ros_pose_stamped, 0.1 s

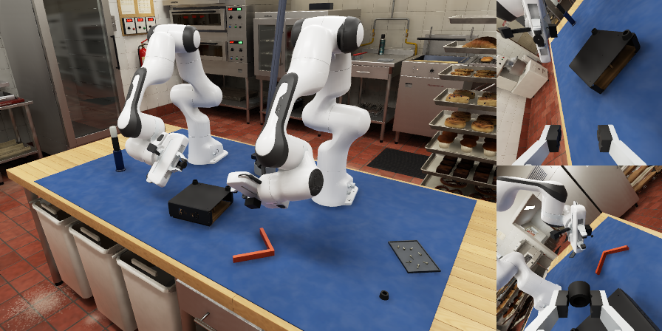R 502 -1 223, 1 100 -3, 71 -3 -71, 21. L 491 254 183, 0 -92 -39, -69 28 -66, 38. Camera 1257 891 717, -72 -57 -40, -61 79 -3
right_pose: {position: {x: 0.5016, y: -0.0011, z: 0.2230}, orientation: {x: -0.664, y: -0.271, z: -0.269, w: 0.643}}
right_gripper: {position: 0.0215}
left_pose: {position: {x: 0.4910, y: 0.2541, z: 0.1828}, orientation: {x: 0.313, y: -0.774, z: 0.511, w: 0.204}}
left_gripper: {position: 0.0379}

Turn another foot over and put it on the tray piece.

right_pose: {position: {x: 0.5016, y: -0.0011, z: 0.2232}, orientation: {x: -0.664, y: -0.271, z: -0.269, w: 0.643}}
right_gripper: {position: 0.0168}
left_pose: {position: {x: 0.4891, y: 0.3046, z: 0.1696}, orientation: {x: 0.324, y: -0.807, z: 0.459, w: 0.183}}
